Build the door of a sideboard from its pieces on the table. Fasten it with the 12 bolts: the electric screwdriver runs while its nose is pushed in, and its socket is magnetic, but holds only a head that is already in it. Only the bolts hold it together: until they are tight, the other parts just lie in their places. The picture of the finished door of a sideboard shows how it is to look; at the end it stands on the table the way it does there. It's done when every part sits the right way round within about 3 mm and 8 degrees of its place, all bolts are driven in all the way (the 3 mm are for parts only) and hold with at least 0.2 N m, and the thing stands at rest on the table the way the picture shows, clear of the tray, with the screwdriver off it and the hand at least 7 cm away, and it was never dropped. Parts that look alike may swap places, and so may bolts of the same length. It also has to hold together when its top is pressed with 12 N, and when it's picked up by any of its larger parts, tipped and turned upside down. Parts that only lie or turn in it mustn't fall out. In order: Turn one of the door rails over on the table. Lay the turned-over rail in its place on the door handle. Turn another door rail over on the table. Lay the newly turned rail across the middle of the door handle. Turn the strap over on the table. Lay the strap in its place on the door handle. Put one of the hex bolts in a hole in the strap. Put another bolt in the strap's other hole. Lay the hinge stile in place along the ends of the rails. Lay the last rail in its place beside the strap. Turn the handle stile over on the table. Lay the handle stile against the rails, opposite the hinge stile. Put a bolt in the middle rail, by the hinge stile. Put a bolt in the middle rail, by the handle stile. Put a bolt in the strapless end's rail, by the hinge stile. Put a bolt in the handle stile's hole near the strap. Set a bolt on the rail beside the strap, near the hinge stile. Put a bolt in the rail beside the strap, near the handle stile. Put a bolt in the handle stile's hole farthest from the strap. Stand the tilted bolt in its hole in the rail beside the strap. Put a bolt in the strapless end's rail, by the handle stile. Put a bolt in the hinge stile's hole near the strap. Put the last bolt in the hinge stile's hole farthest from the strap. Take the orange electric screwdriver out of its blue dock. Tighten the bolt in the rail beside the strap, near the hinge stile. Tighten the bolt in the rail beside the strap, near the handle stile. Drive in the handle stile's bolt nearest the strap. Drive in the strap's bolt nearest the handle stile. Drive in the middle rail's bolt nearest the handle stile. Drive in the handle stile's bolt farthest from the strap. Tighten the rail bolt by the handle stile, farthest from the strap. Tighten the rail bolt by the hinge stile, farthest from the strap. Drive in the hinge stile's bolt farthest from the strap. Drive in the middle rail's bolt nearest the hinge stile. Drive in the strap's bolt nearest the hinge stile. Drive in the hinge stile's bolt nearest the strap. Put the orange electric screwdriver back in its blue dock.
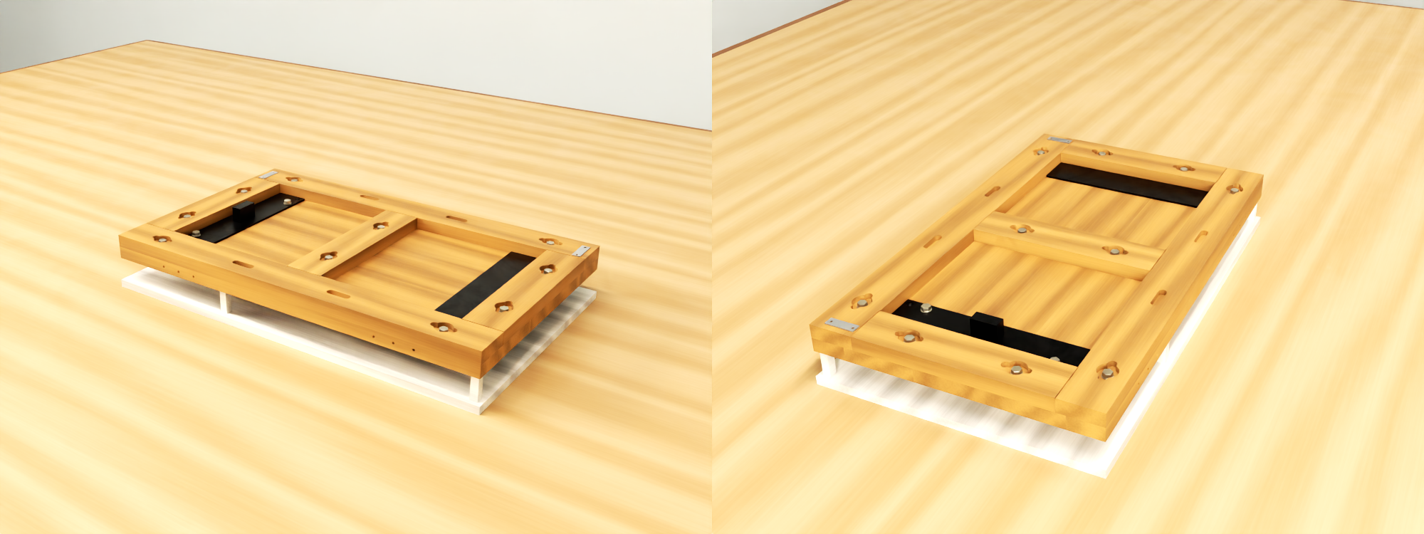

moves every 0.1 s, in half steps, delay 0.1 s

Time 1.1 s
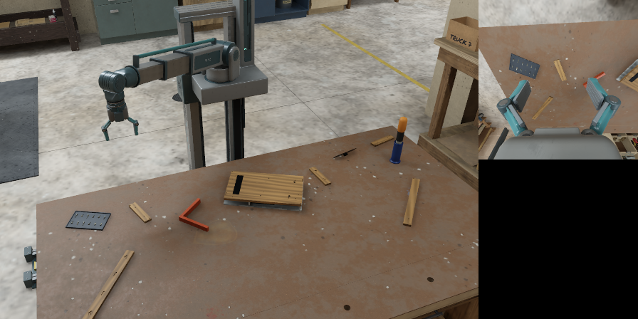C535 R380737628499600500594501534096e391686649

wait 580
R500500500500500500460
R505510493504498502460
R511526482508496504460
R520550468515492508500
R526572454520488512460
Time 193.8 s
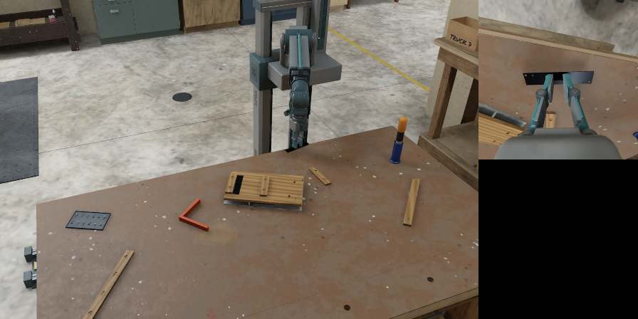C535 R554797704499600500584501554016e556736728

B500425500
B499424500
B499422500
B500421499
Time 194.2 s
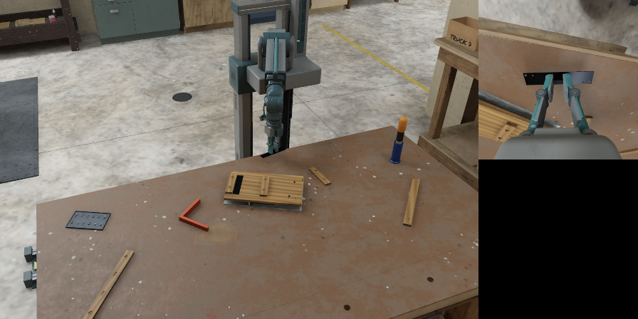C535 R525797693499600500584501553016e527736718

B500420499
B499420500
B499420500
B500420500
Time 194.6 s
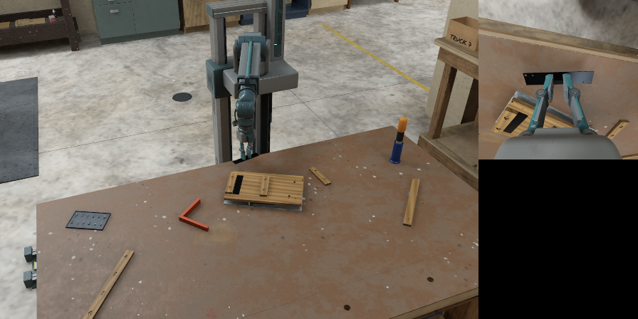C535 R490797681499600500585501553016e489736704

B500419499
B500419499
B500420499
B499421500
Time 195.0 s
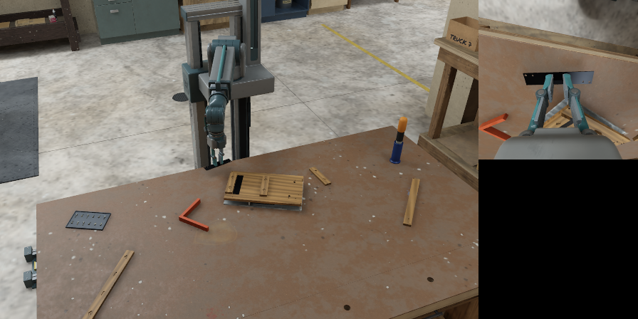C535 R459797669499600500585501553016e457736692

B499421500
B500422500
B500423499
B500424499
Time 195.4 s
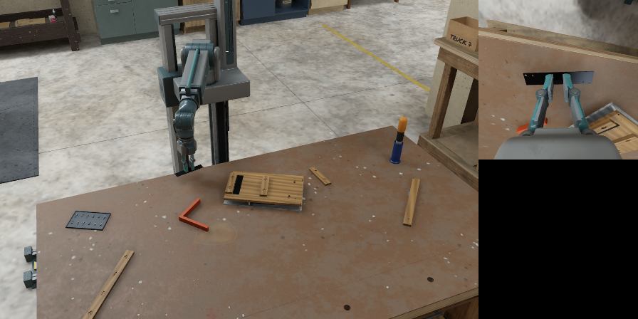C535 R432797660499600500585501553016e434736684

B500425499
B500427500
B500429500
B500432500
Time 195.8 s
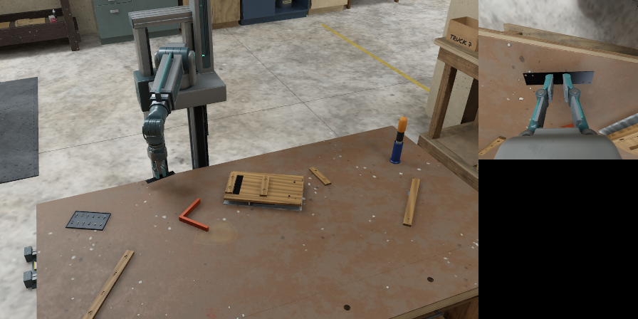C535 R402797649499600500585501553016e405736674

B500434500
B500436500
B500438499
B500440499
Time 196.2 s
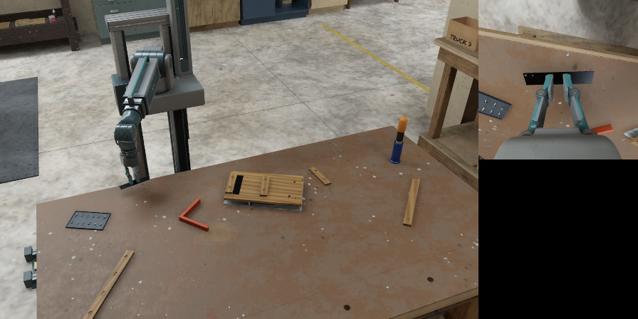C535 R374797639499600500585501553016e373736662

B500443499
B500446500
B500450500
B500453500
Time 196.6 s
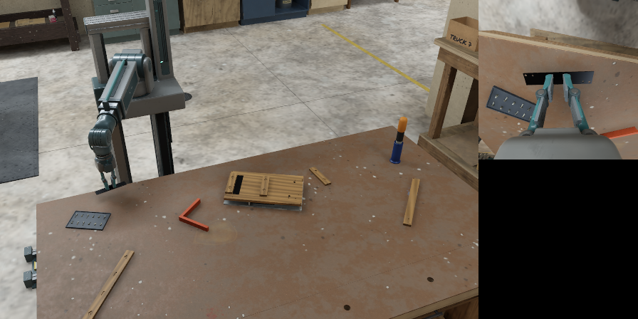C535 R351797631499600500585501553016e352736655

B500456500
B500459500
B500463500
B500466499
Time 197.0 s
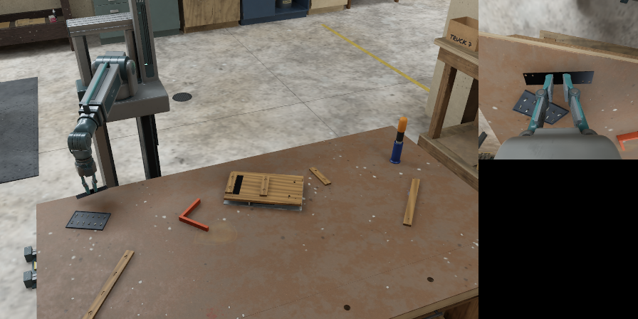C535 R337797625499600500585501553016e339736650

B500470500
B500474500
B500478500
B500481500
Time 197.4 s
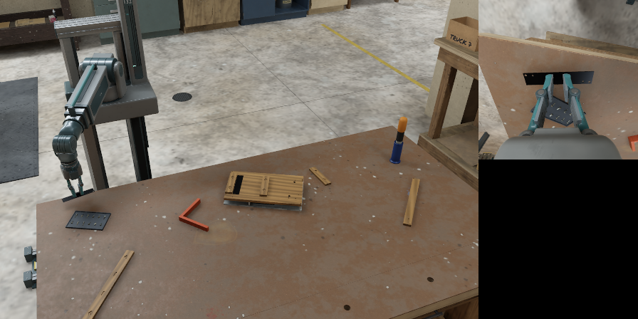C535 R324797621499600500585501553016e327736646

B500485500
B500489500
B500493500
hold
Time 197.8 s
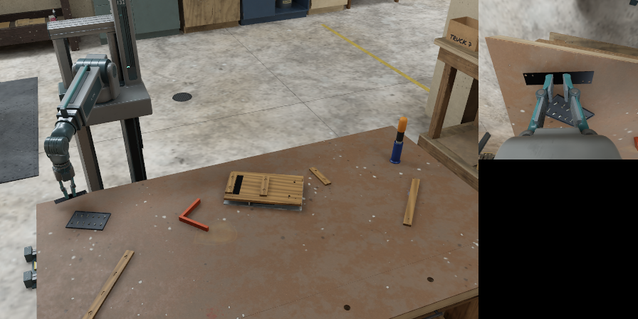C535 R318797619499600500585501553016e320736643

hold
hold
hold
hold
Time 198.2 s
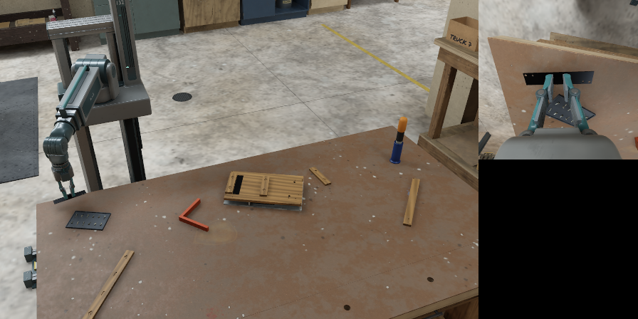C535 R318797619499600500585501553016e320736643

hold
hold
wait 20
R500484500
R501462502
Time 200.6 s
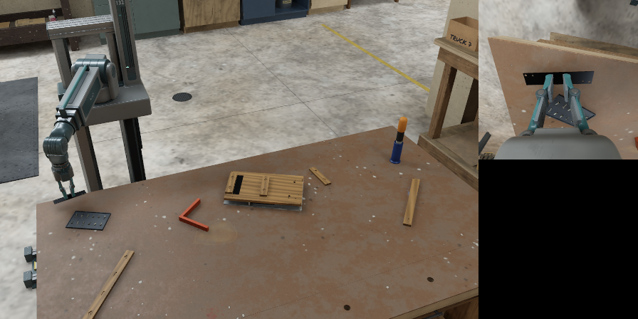C535 R318797619499600500585501553016e320736643

R517444501500498500500
R544440502500496500500
R578456502500492500500
R608474503500488500500
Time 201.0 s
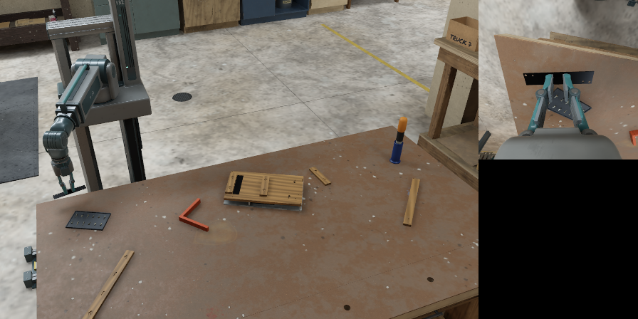C535 R322788619499600500584501554016e325728644

R629490503500486500500
R639494503500484500500
R643496502500484497500
R642496503500484497500
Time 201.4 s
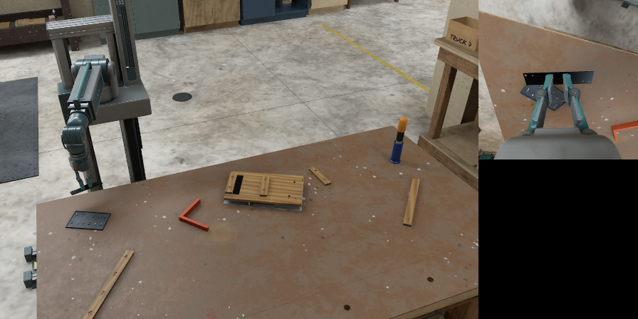C535 R340786620498600500580502560016e338727644

R640500504500484497500
R637502504502484499500
R640502504502486499500
R642502503500486497500
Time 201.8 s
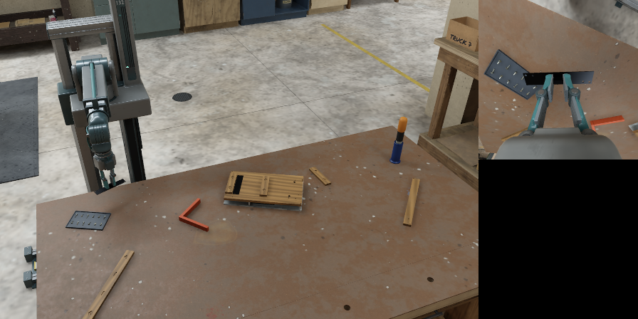C535 R366786620499600500574501568016e362727644

R642500503499486498500
R640498501499484498500
R638496501500484500500
R637496504502484499500
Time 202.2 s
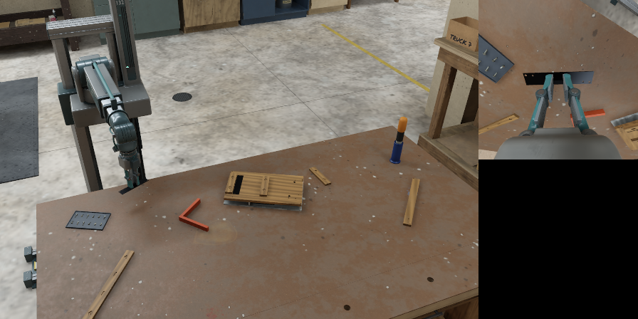C535 R387786621499600499568502573016e377727644

R636498505500484497500
R637498507500484497500
R636496505500486497500
R637496504500486500500
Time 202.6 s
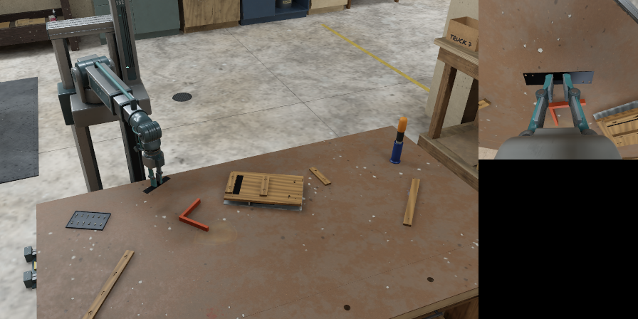C535 R410786622499600499561501579016e397727643

R638496501500486500500
R639498500500484500500
R638498501502484499500
R638500501502484499500
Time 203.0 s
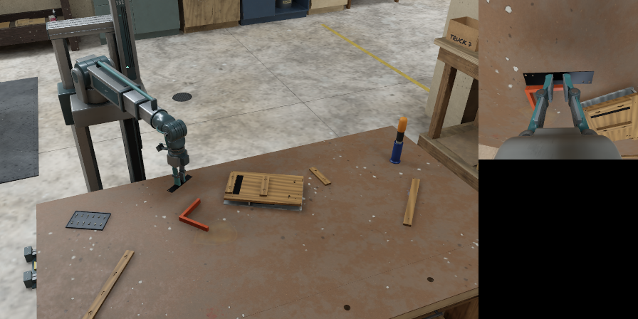C535 R434785622499600499554502584016e418727641

R638500501500486497500
R638502498499486498500
R639502500499484498500
R639500500500484500500
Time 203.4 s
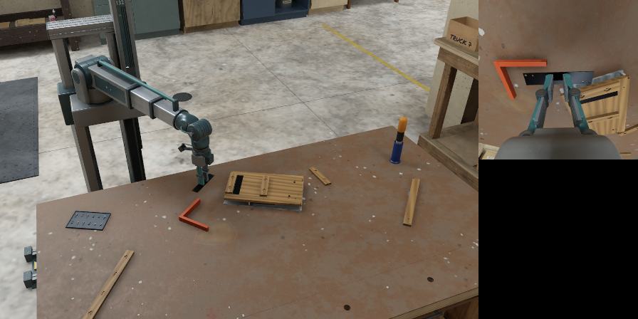C535 R457785622499600499547501588016e439727640

R639498503502484499500
R637496504502486499500
R637496504502486499500
R636496503499484498500
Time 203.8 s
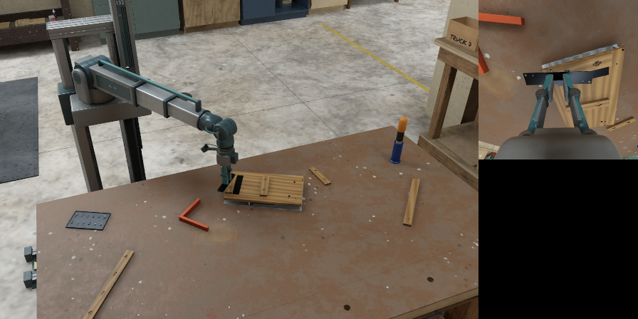C535 R481785623499600499538501592016e462727638

R634498504499484498500
R631500506499484498500
R633502508500486500500
R637502507500486500500
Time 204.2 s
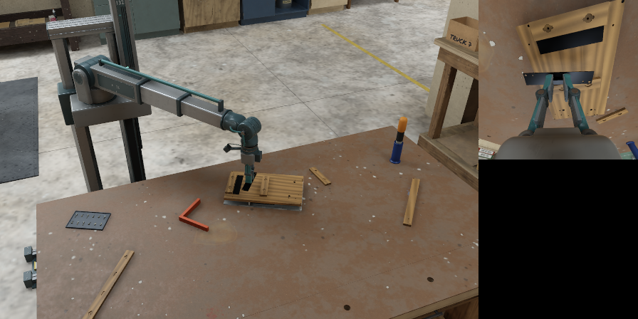C535 R506784624500600499529501596016e489727638

R640502504500484500500
R639504503500484500500
R628508502502486499500
R612514502502488499500
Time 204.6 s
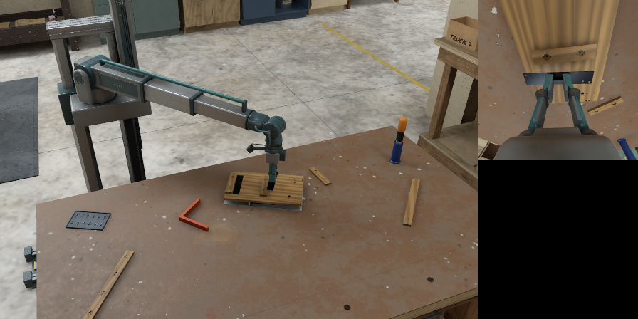C535 R530785625499600499520501598016e511728638

R582524501
R551532501499494498500
R524530501
hold
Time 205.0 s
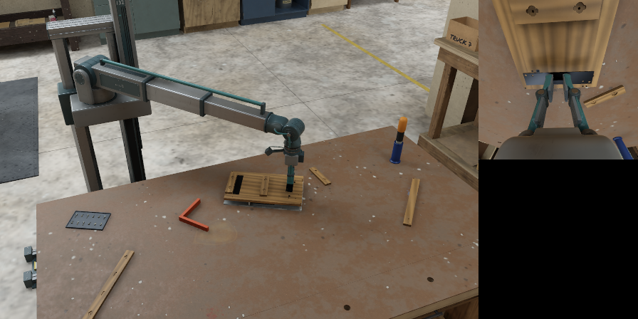C535 R543788625500600499516501599016e521731637

hold
hold
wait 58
R500504500501500502500
R500512500501500504500
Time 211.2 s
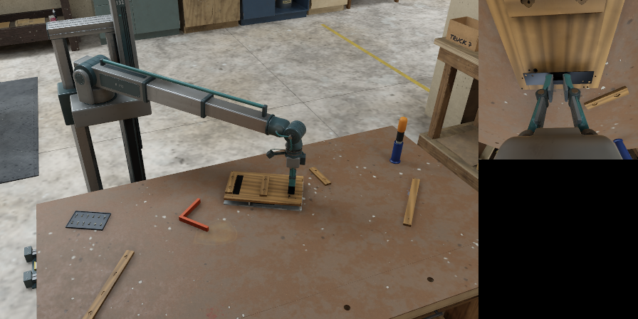C535 R544791625500600499515501599016e522733638

R500518500502500506500
R500518500
R500514500
R500512500
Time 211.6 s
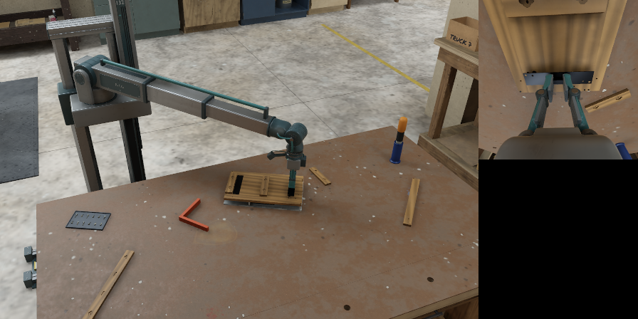C535 R544793625498600500515500599016e524735637

hold
R500506500
R500504500
R500506497
